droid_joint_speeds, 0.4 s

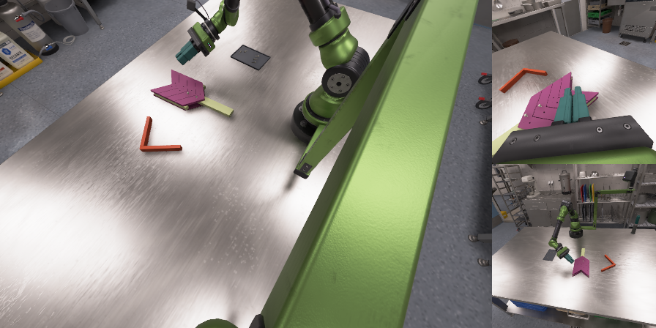R joints 0 44 -19 102 72 84 16, 519 61 856, 46 78 -42, 86 -51 0, 6. Camera 11 450 1282, 21 -34 -92, -85 -52 0

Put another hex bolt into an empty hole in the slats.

[0.25, 0.81, 0.55, -1.21, -1.01, 1.00, -0.32, 0.96]
